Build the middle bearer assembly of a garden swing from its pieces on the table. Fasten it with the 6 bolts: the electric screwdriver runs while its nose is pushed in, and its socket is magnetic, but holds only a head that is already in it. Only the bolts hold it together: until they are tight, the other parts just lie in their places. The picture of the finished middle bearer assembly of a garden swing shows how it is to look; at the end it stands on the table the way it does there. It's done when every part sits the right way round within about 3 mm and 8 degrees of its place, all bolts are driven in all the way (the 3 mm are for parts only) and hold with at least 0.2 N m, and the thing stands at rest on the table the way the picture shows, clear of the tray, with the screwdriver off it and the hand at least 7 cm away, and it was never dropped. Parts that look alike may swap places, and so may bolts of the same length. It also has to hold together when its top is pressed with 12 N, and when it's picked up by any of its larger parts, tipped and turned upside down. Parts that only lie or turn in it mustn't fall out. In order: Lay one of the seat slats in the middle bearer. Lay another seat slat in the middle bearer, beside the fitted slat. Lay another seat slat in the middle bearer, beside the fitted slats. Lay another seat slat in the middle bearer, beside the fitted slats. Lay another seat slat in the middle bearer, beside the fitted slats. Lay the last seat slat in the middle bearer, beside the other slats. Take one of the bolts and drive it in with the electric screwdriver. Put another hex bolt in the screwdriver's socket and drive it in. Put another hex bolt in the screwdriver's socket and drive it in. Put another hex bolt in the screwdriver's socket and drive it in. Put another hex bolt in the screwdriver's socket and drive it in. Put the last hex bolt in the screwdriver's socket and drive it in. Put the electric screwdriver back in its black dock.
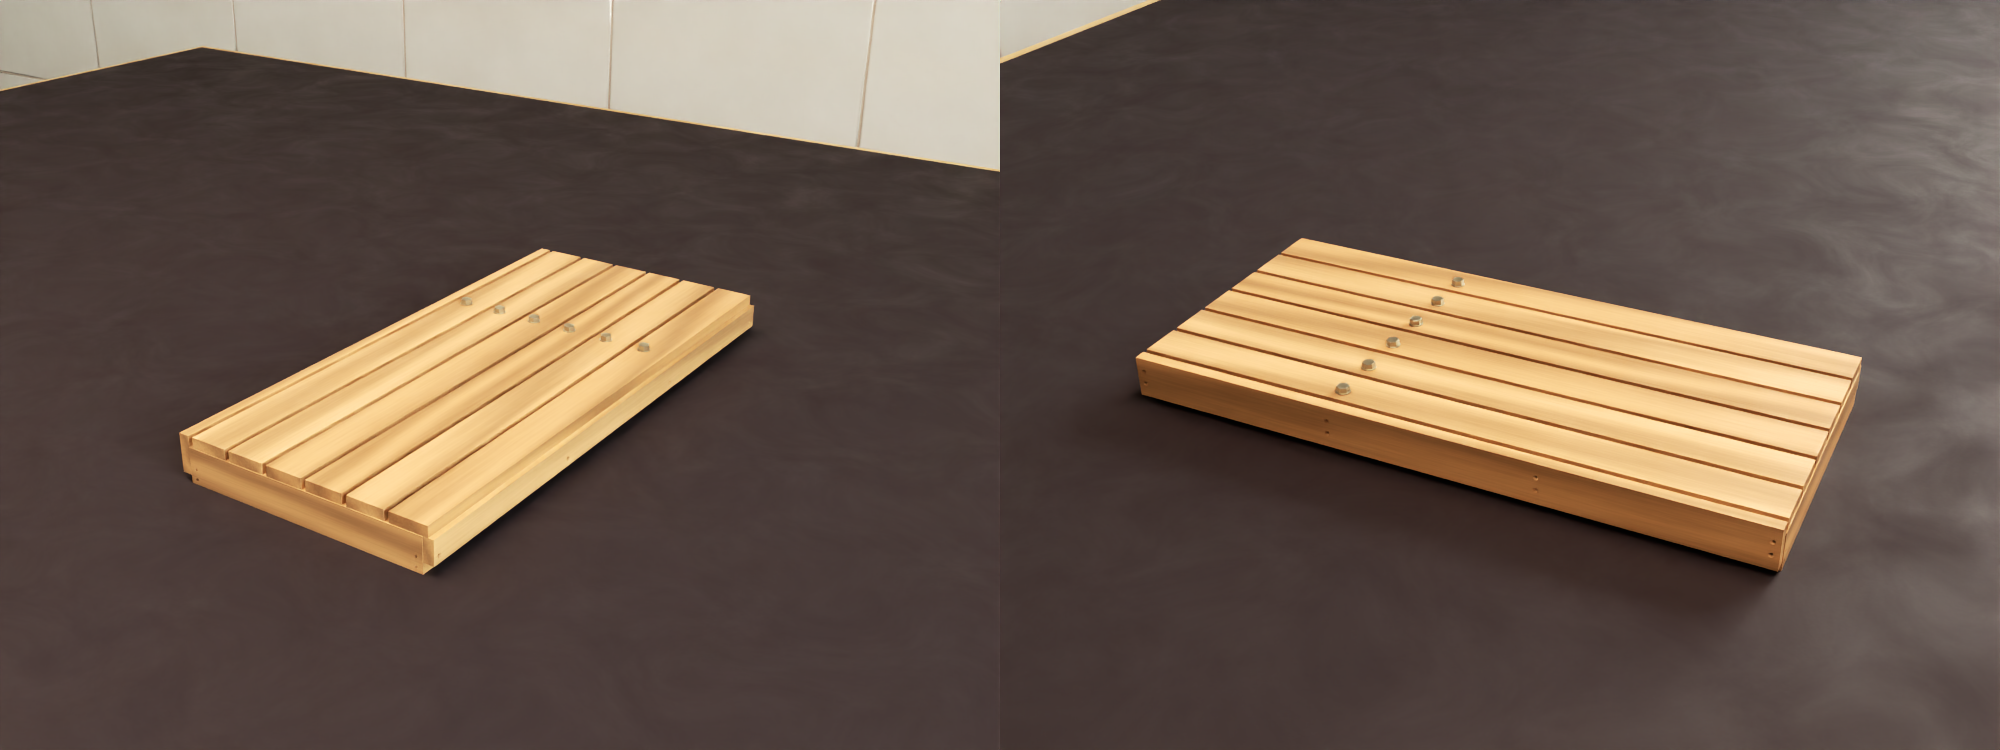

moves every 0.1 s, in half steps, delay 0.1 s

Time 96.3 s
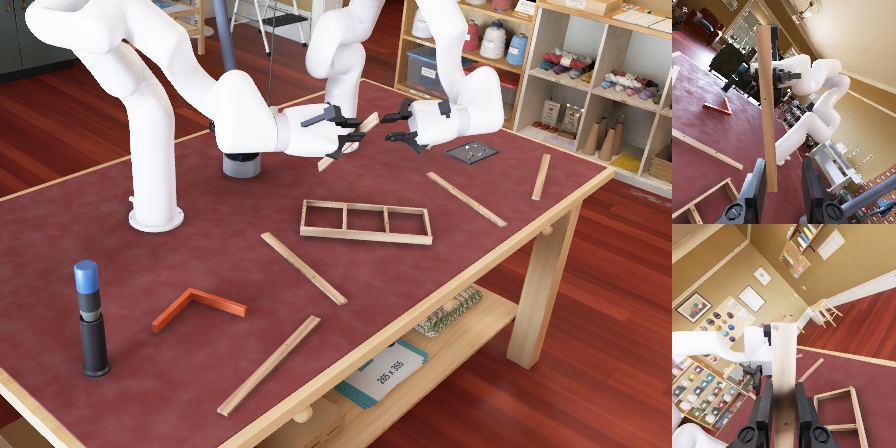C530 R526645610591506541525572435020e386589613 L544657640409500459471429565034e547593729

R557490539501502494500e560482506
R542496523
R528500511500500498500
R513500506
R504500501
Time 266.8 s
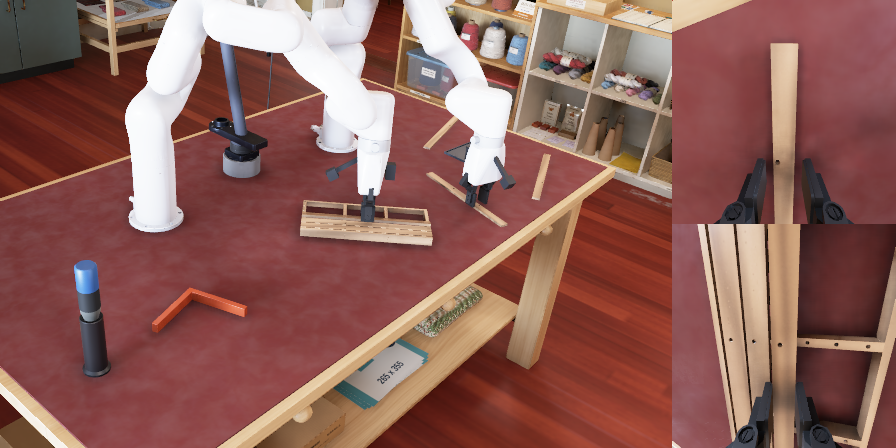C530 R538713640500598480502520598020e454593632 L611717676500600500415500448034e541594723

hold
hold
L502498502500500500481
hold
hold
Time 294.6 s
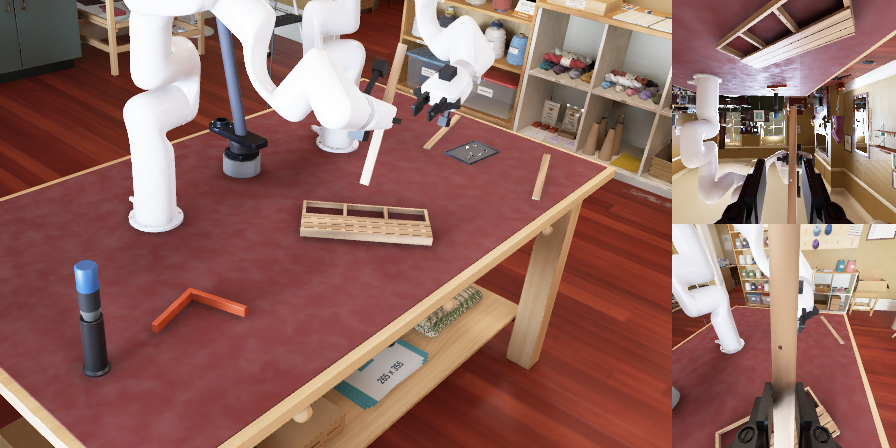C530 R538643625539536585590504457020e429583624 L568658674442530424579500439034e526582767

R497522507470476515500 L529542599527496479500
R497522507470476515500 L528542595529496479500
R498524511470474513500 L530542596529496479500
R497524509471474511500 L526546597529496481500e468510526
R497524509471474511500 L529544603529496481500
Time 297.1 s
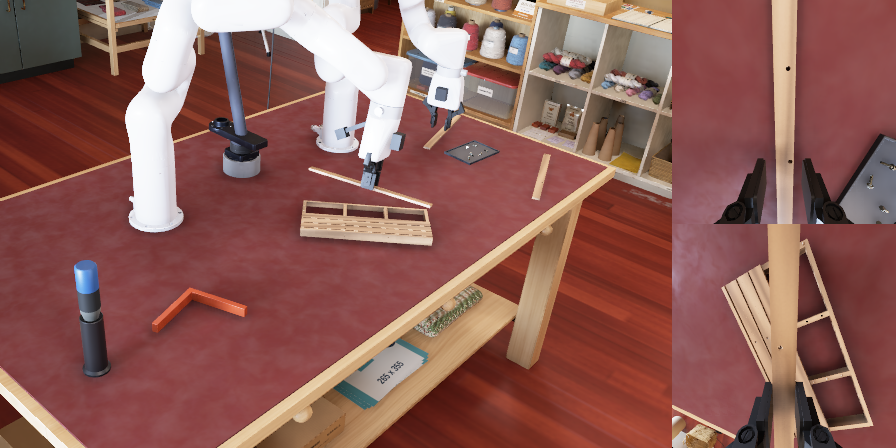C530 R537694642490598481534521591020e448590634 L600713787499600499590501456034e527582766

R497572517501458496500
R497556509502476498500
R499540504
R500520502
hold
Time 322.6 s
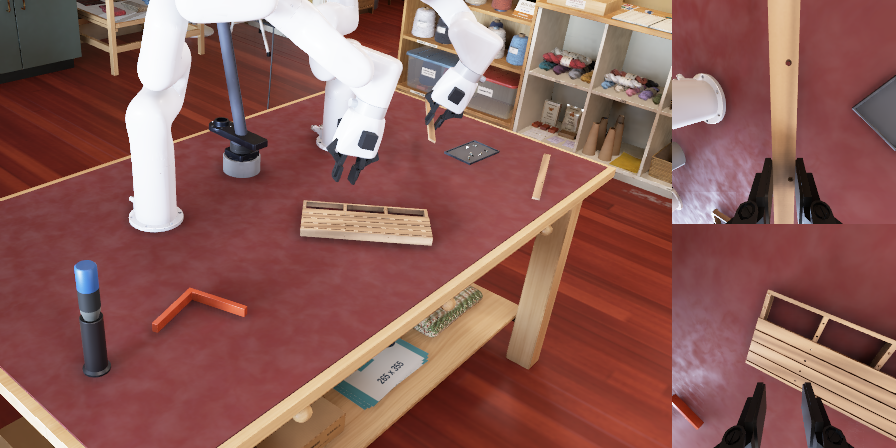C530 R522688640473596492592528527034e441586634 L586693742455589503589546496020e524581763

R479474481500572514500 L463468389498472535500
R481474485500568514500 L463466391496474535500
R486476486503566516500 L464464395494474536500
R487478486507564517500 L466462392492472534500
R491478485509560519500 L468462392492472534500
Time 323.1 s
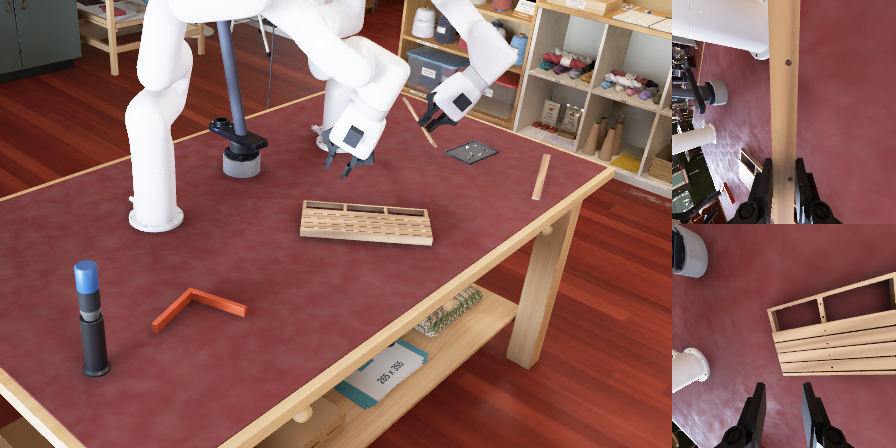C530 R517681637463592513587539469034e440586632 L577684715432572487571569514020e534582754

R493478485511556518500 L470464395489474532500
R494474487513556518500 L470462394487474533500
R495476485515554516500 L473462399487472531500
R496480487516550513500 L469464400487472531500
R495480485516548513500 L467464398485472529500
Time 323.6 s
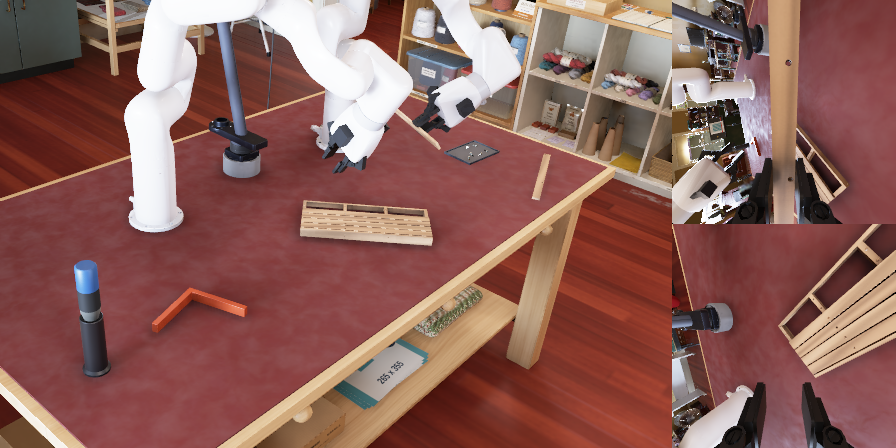C530 R515676633463583541556555438034e441587628 L570675689421551465547586521020e539584748

R495482485518548513500 L467464398483474529500
R497482484522546510500 L469464398483472529500
R499484484524542508500 L471466399482472527500
R501482484524542508500 L471466397480472526500
R504484485523540506500 L471468399480474524500
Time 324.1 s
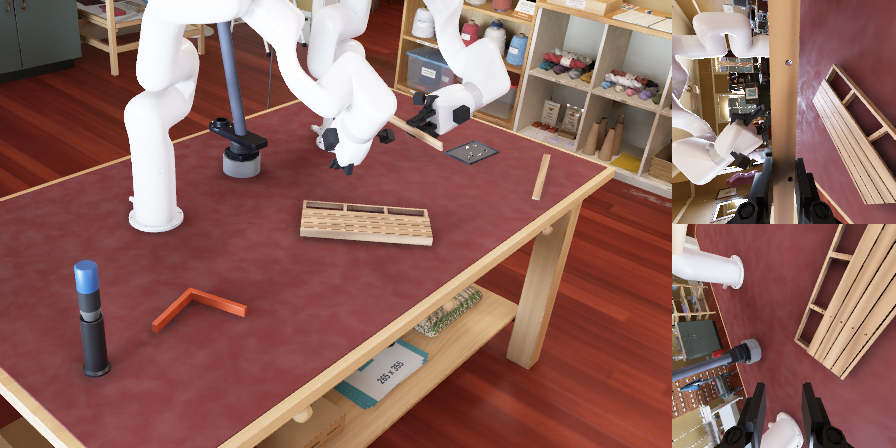C530 R515671629477571567523571433034e438586624 L562665664422526442520597516020e539585745

R506486485525540504500 L469470398479474522500
R506484485525538504500 L462474395481476519500
R504484487525536502500 L461480399483478517500
R506482485526536500500 L457486416488484512500
R505484483526534498500 L461492438493490507500
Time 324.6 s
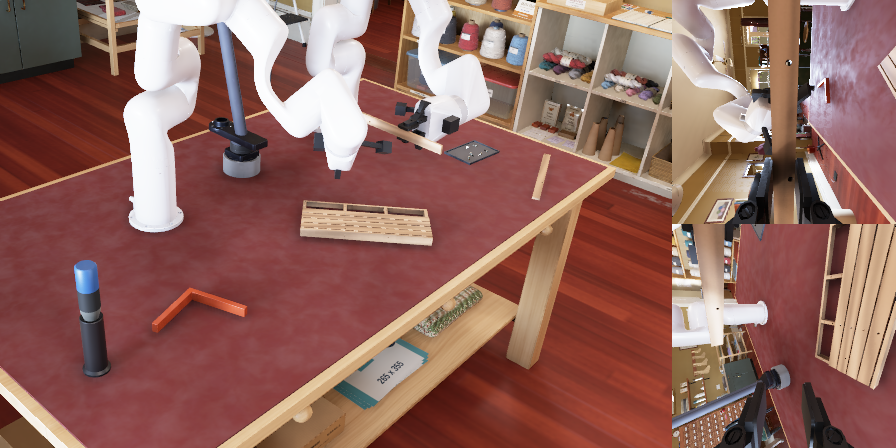C530 R516667625500554584500584446034e435585622 L553659639432503427502600502020e539586740

R506484485528534497500 L470496456496494503500
R506482485528534495500 L477500469
R506486485527534493500 L489502484
R506486487525532492500
R508486488525532490500
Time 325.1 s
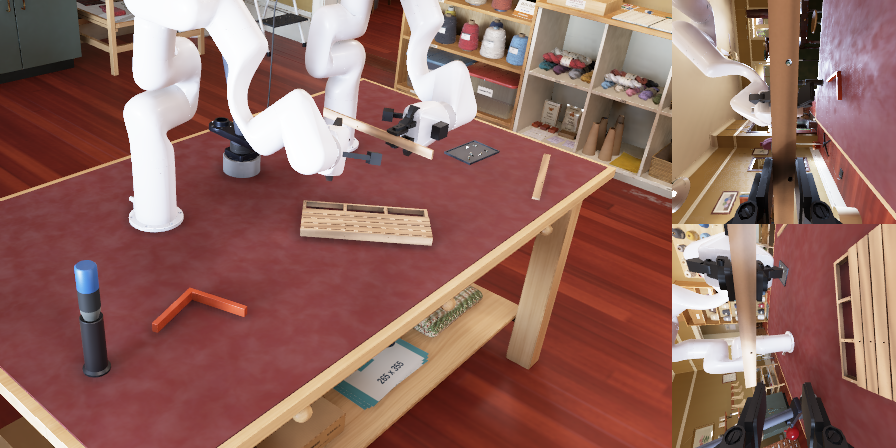C530 R518663621528533590490594469034e431584621 L547658630434500425500600500020e537586737

R508486488525530490500
R511488492522530488500
R516488497522532488500
R526486510522532486500
R534486521520530486500
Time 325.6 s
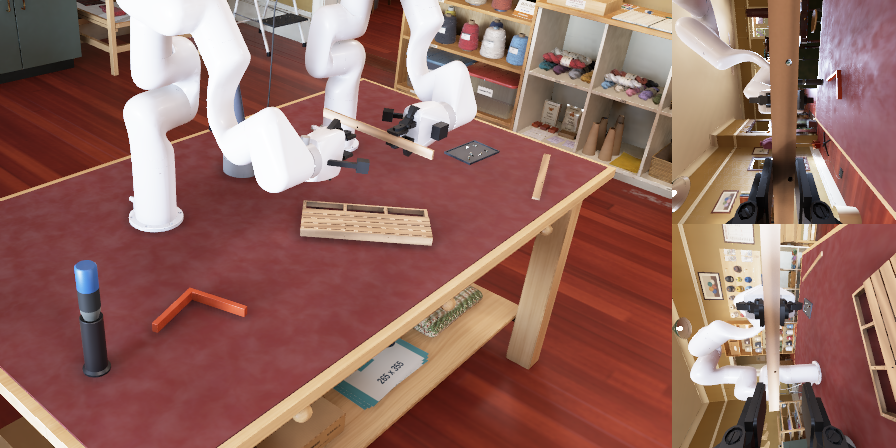C530 R520659619551513585493599489034e427583621 L547658630434500425500600500020e537586737

R542490535514522489500
R545492541509514492500
R537498540
R525498528
hold
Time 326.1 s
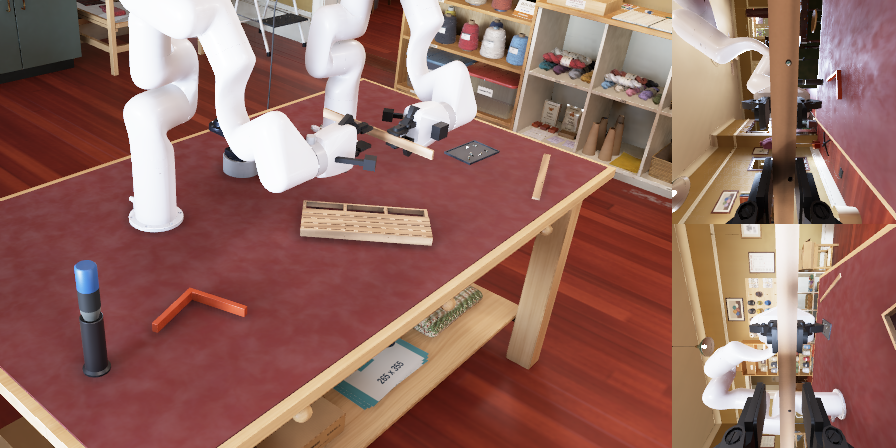C530 R530657628565499576500600501034e427583624 L547658630434500425500600500020e537586737

hold
R500500500
hold
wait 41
R502500502
R505502505
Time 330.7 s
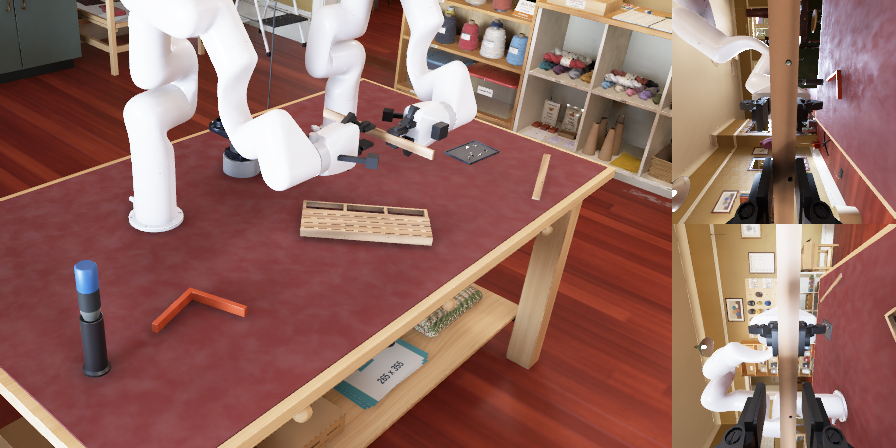C530 R531657629565499576500600501034e427583624 L547658630434500424500600500020e537586737

R510504512
R511506518
R512504522
R511504518
R510502512
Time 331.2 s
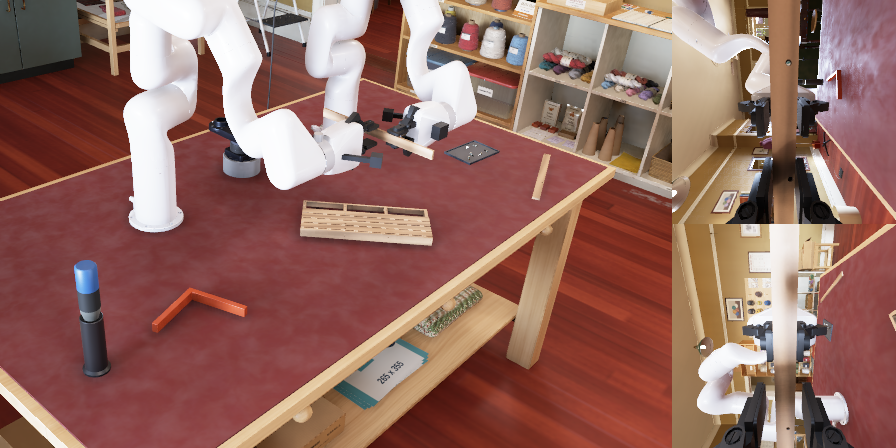C530 R534658633565499576500600501034e428583625 L547658630434500425500600500020e537586737

R505502505
hold
hold
R500500500498500498481
hold
R500498500500500500500
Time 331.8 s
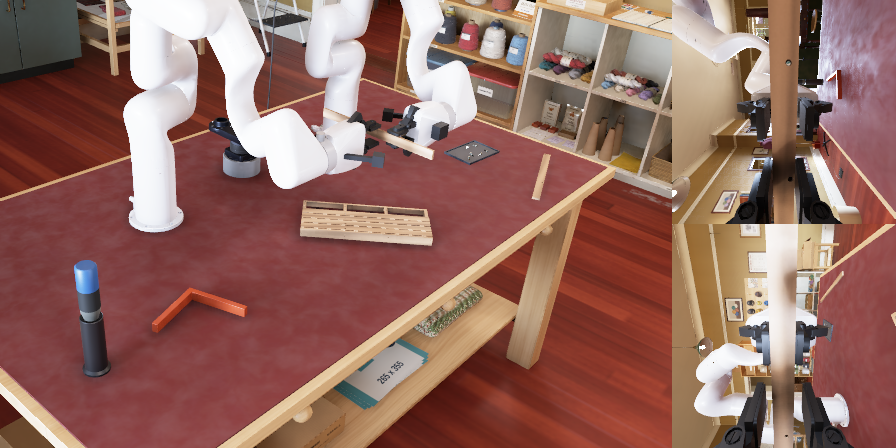C530 R535658634565500576500600500034e429583625 L547658630434500425500600500020e537586737

hold
hold
hold
hold
hold
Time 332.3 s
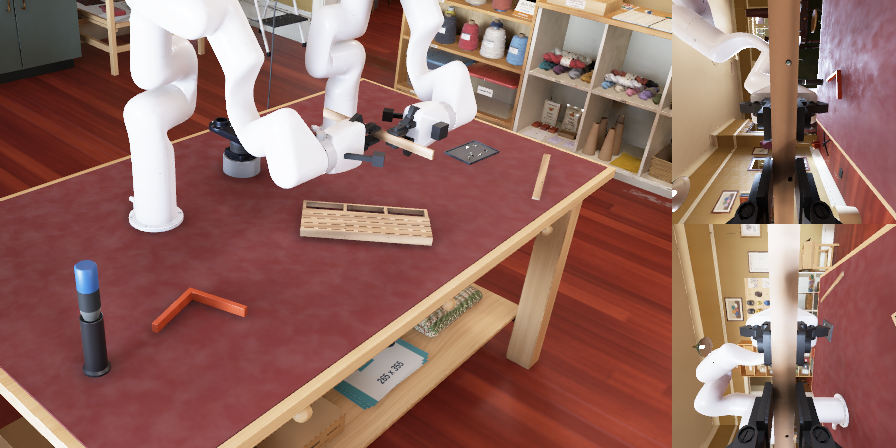C530 R535658634565500576500600500020e429583625 L547658630434500425500600500020e537586737

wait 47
L500498500500500502515
L500498500500500500514
hold
L500500500500500500500
hold
hold
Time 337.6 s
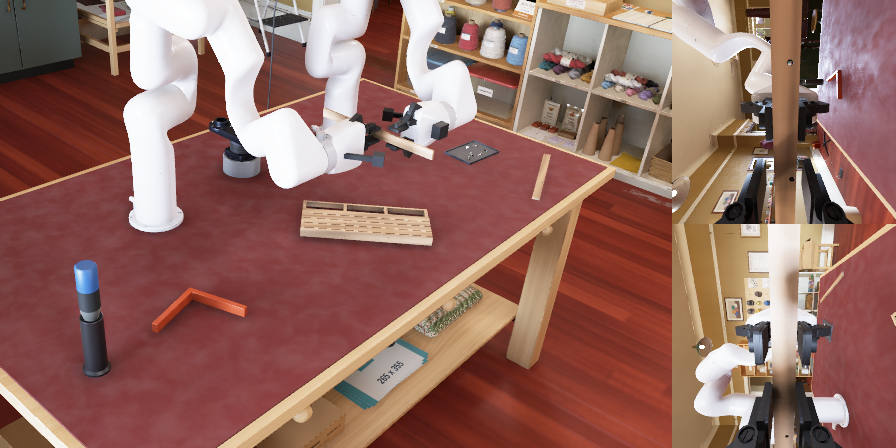C530 R535658634565500576500600500020e429583625 L547658630434500425500600500034e537586738

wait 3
L505500507
L513500516
R495502495 L530500533
R488506488498500502500 L543500550
R485510484491496508500 L560504565504502497500
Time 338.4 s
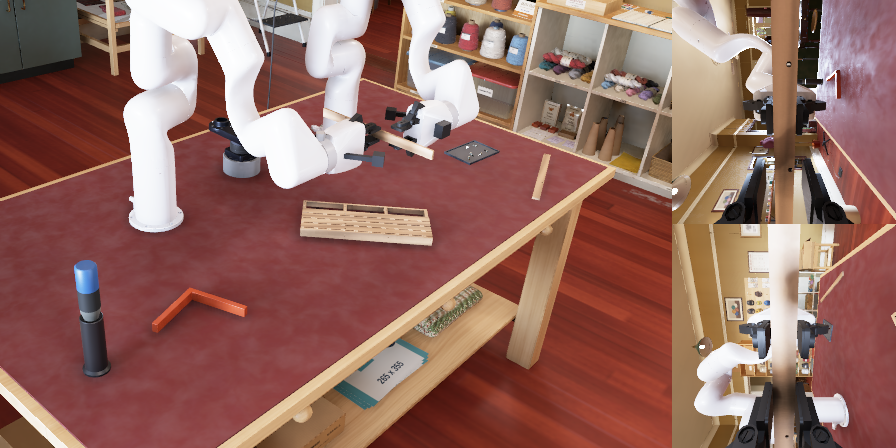C530 R534658634565500576501600500020e429583625 L550658634434500424500600500034e538586739

R490514489484492511500 L570512577509508492500
R494520499478488516500 L572520581514516486500
R495530507475488520500 L570526581519522481500
R498532512471486521500 L566530580521526478500
R502530512471486521500 L561532575520526476500
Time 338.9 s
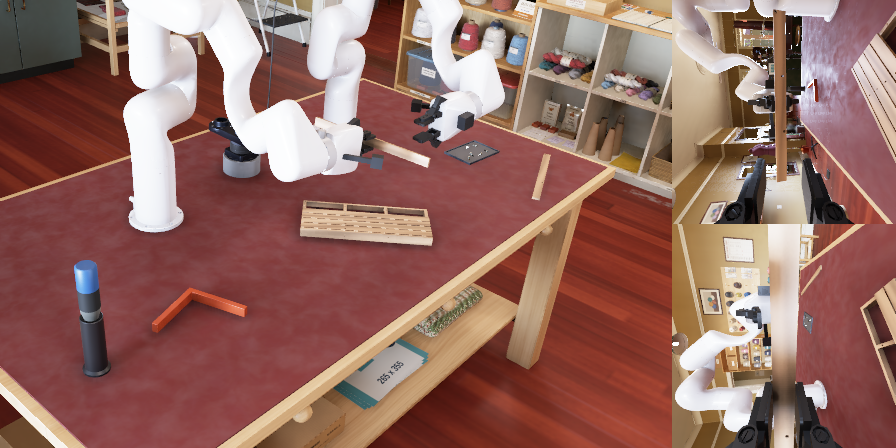C530 R532663632559517579490599486020e427583626 L566661653429512431509599508034e542586741

R504532513469486521500 L559536573520526474500
R507532515469486519500 L558536569520526472500e523516480
R507532517468486517500 L558538567520528472500
R507534519468486517500 L560538565518528473500
R507534517466488518500 L568536564517528469500
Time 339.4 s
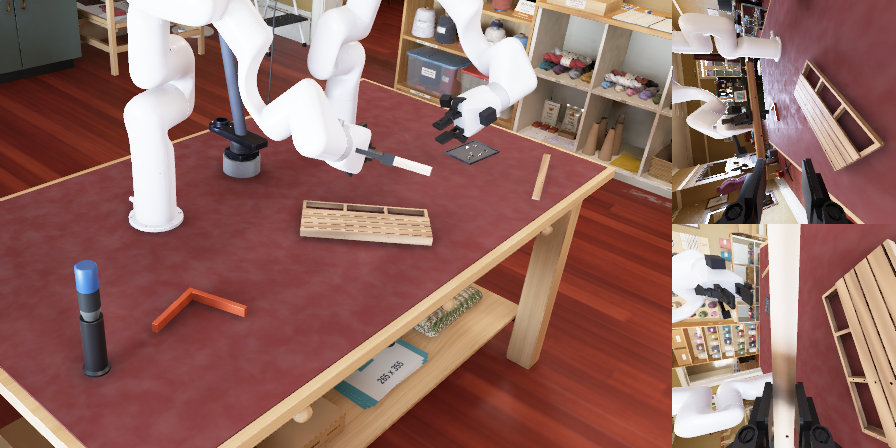C530 R533670635545544578479590462020e427583628 L580669669422536448531593519034e548590738

R503536520466486518500 L572534565517526469500
R503534516466486516500 L575530560515526467500
R503534516466486514500 L579536562513526467500
R502532514464486514500 L580536555511528468500
R501534516464486514500 L580538553510528466500
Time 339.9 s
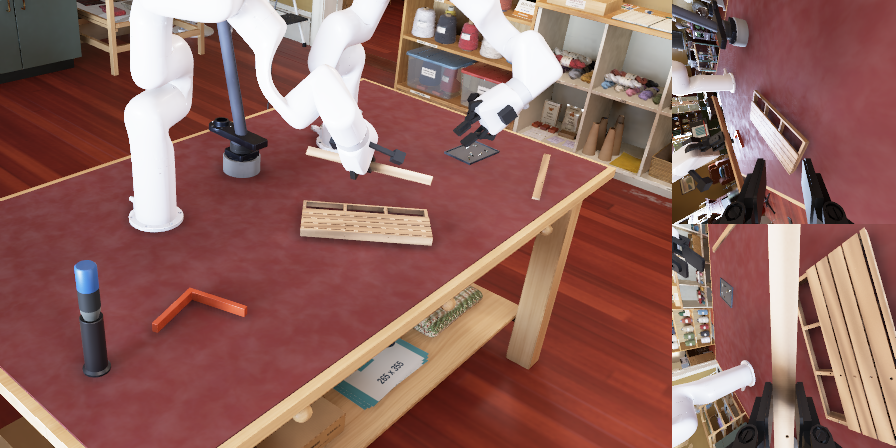C530 R534680640527572564473570433020e430583629 L599679687428564474561577521034e555594735

R503534516464486512500 L584536551508528464500
R503536518463486510500 L586534550506528463500
R505534517463486510500 L588536550506528463500
R507530515465486510500 L588538550504528463500
R504530513465486508500e525508518 L589540548502528463500
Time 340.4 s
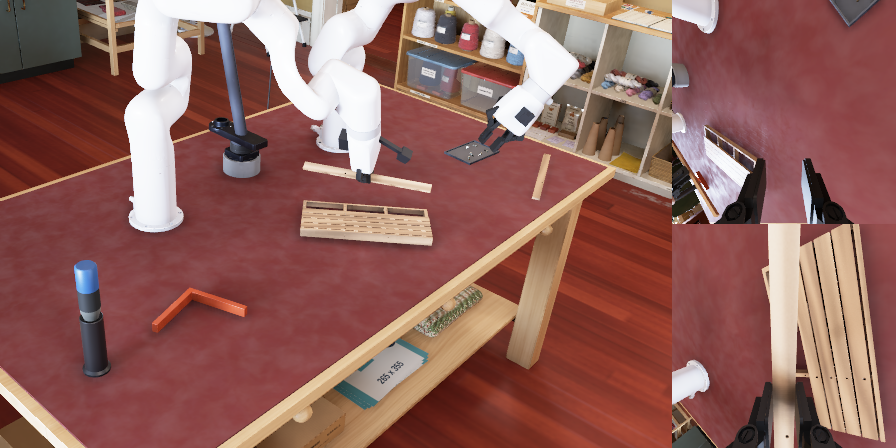C530 R534688644513589543476545414020e435584631 L618687700444583493582556509034e558597732

R504532513463486506500 L594538543500528462500
R504534513461486507500 L600538538497528460500
R505536515461484507500 L603542535495530460500
R507538515462486504500 L602544529493528461500
R507544517464486504500 L601546522491528461500
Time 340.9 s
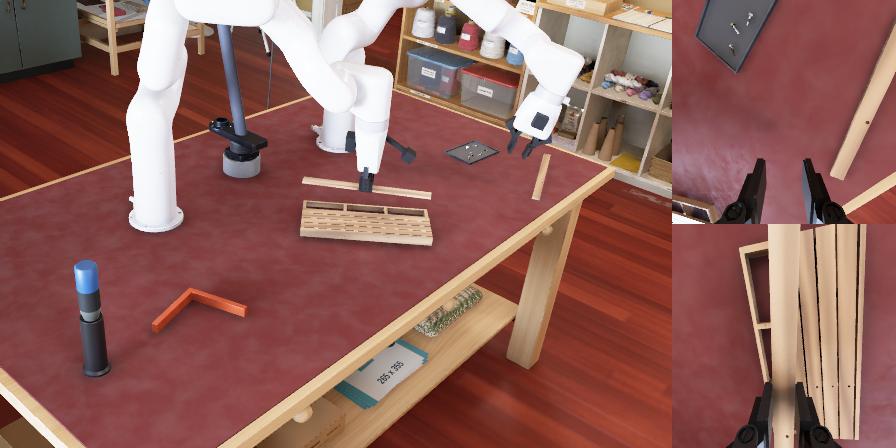C530 R536697648502599510487510401020e441587635 L644698712475597503596525485034e562599732

R509546515468488503500 L584548516493522469500
R508544511472488503500 L563552516494516477500
R503538506482492501500 L536550506495510485500
R500532502492496499500 L516540501
R500520500498500498500 L506526497
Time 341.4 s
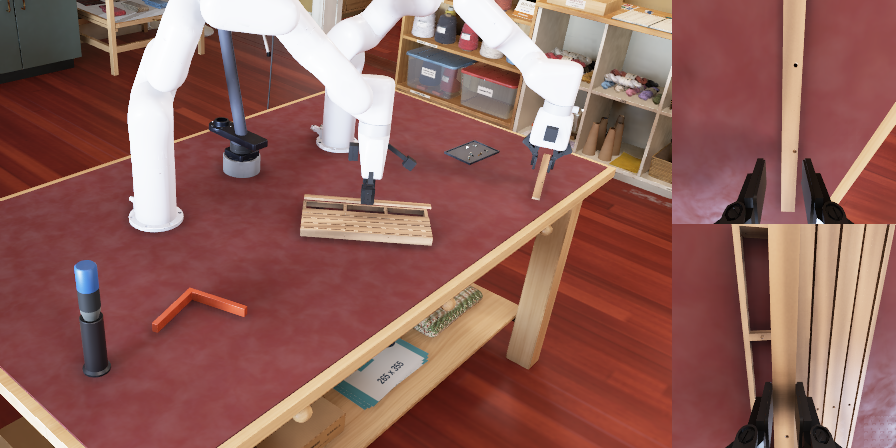C530 R538708651500599485498485401020e450591641 L662710717498600500595502468034e568605732

L500514498
R500500500
hold
hold
hold
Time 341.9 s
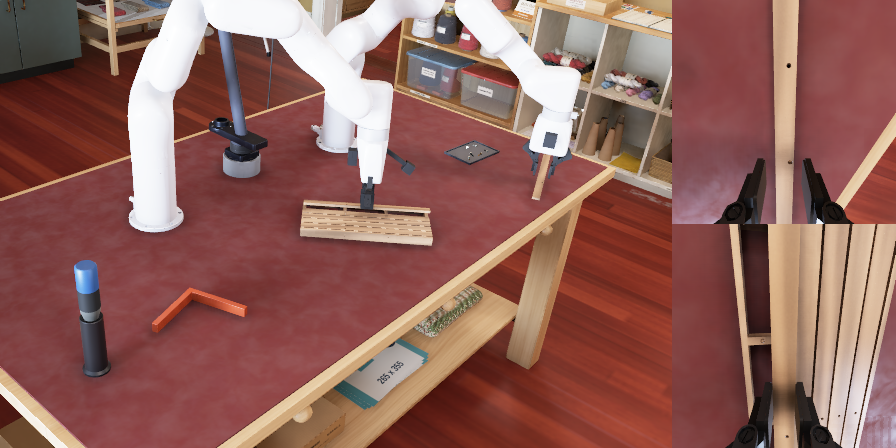C530 R538711651500599484498484401020e451592642 L663713717500600500594500467034e569606731

hold
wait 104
R500502500498500500500 L500502500
R500506502496500501500 L502508502
R498512502494500501500 L502516502
R498512502 L502522502
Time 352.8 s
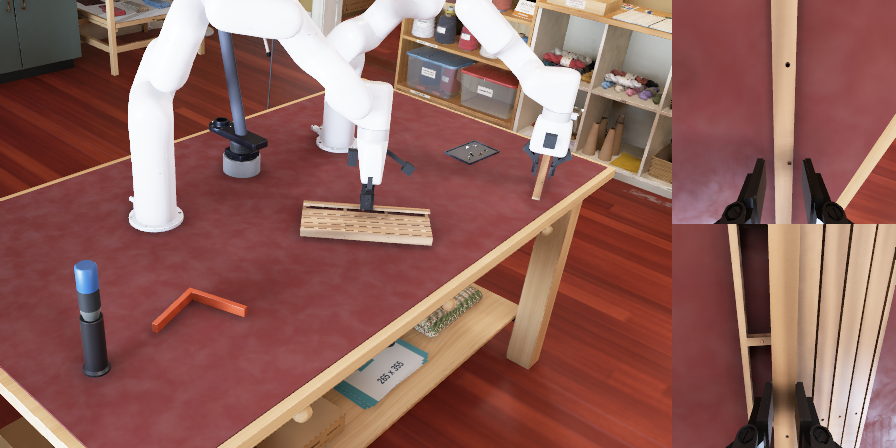C530 R538711651500598482498482402020e452593642 L663714717500600500594500467034e569606731

R498510500 L502522500
R500504500 L500518502
R500502500500500502514 L501510504
R500500500500500502510 L498506502
hold
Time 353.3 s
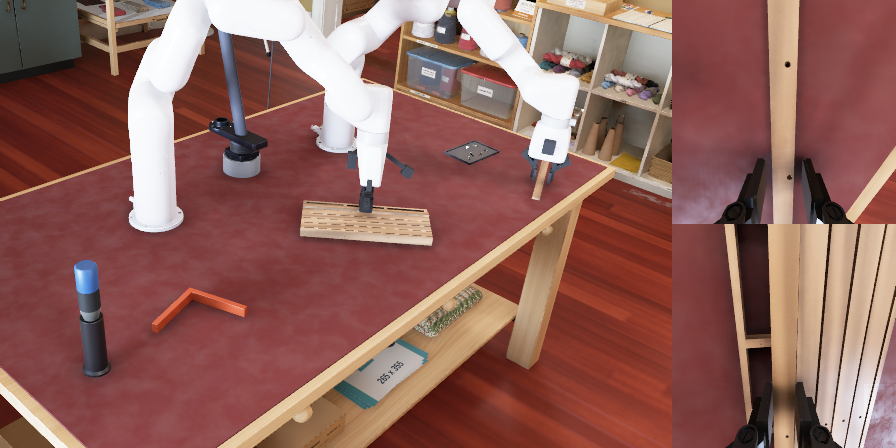C530 R537713651499598481498481402020e453593643 L664718718500600500594500467034e571608731

L500500500500502500500
hold
hold
L500500500500500500481
hold
hold
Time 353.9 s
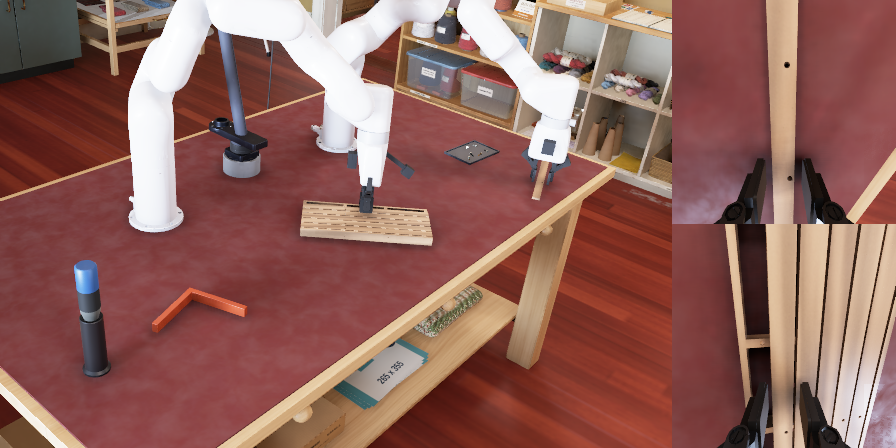C530 R537713651499598481498481402030e453593643 L664719718500600500594500466034e571608731

hold
hold
hold
hold
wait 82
R500492500 L500492500
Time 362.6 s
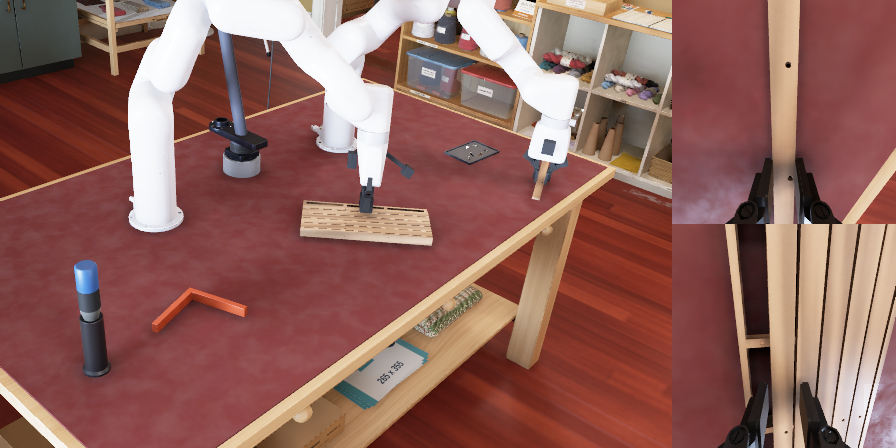C530 R537713651499598481498481402030e453593643 L664719718500600500594500466020e571608731

R500478500500500500504 L498480498
R499456496508502499500 L491458493501496504500
R496440488518506499500 L479444485504492510500
R490436475528512497500 L458438469505486517500
R485442474536514498500 L433440452509480527500
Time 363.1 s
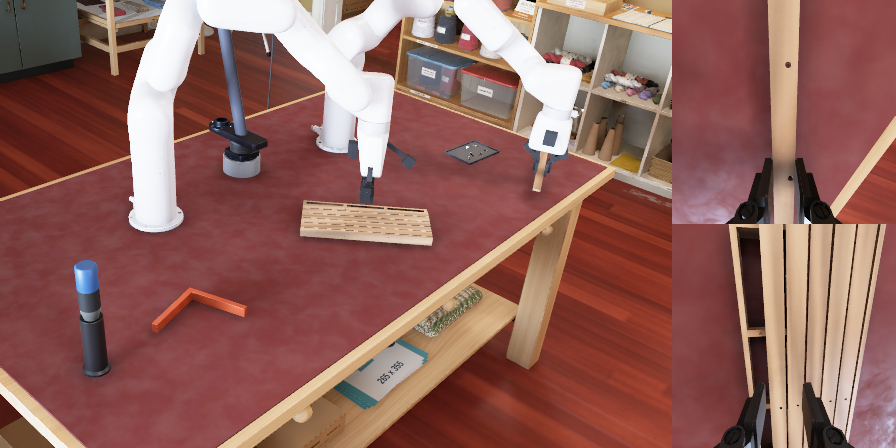C530 R537704650500599488495488401034e448590640 L661710716496600501595504470020e568605731

R483452472540516497500 L417446443510476533500
R483458472542516497500 L417452439508474535500
R484462476540516495500 L417458443504474538500
R485464474539516493500 L417460443502474538500
R485466474539516491500 L415462441502472538500
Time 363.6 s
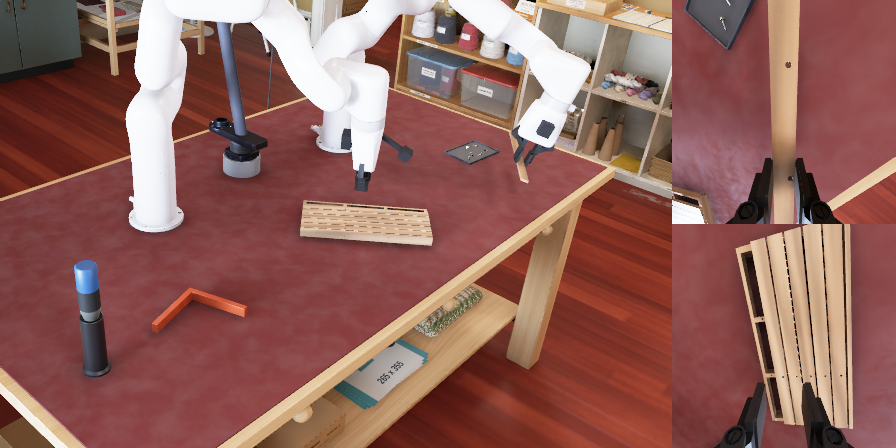C530 R533692643504597522482522404034e437585634 L641697702468595502594532492020e564603729

R485466472539516491500 L412464438500472538500
R486468476539516489500 L411464440498474539500
R487466474539516489500 L409462440496474539500
R487468470539516489500 L411462442496474537500
R487466470538516487500 L411462442494474536500
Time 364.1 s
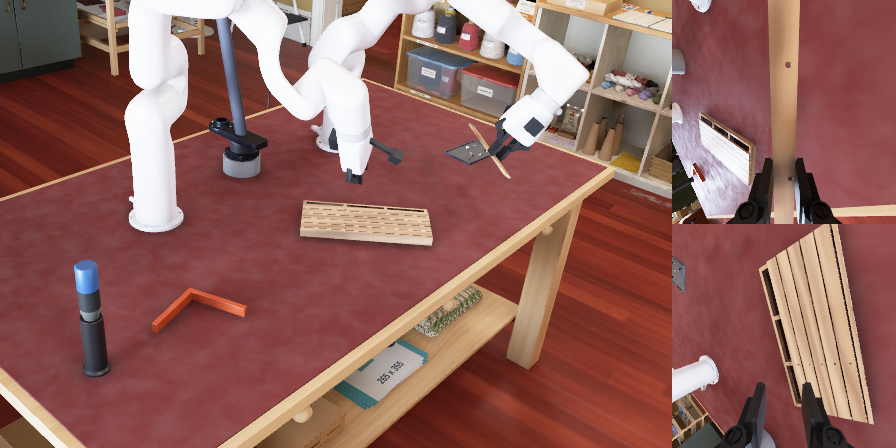C530 R529683637517584551473554420034e429583631 L619688687441580491579560512020e563602728

R485464470538516485500 L411462440492474534500
R487460470536514484500 L411462442490474534500
R487460470536514484500 L416462445488474535500
R487466472536514484500 L422462444487476533500
R487468474534514484500 L426460444487476531500
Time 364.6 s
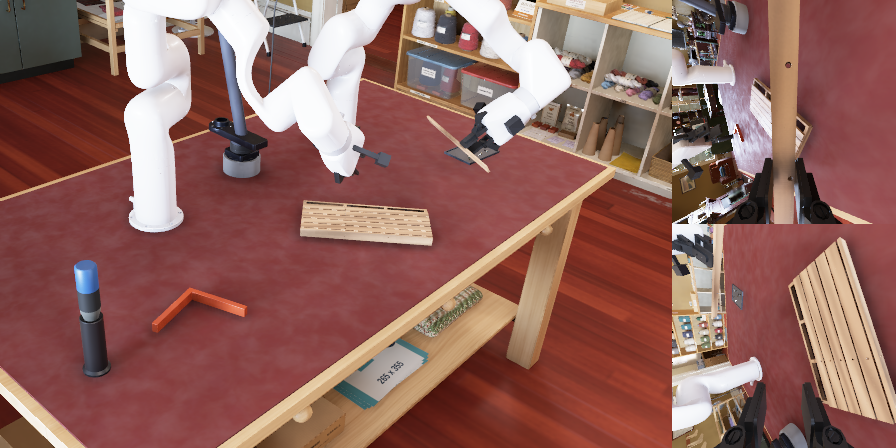C530 R526675630533564570473577442034e424582629 L599679673426561472558579521020e558597731

R487468474534514482500 L421460438485476531500
R487466474533516480500 L421460440485474529500
R485466474533516480500 L424460446482474527500
R490466479533514480500 L427462449482474527500
R497468480533514478500 L429464449482474527500
